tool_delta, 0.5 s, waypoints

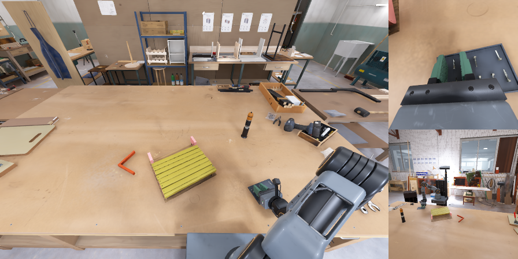R 344 722 368, -26 44 86, 96 0 28, 28. Base. Camera 1507, 0 65 76, 100 0 0

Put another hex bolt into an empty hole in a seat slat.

R500500500500500500485 B500500500
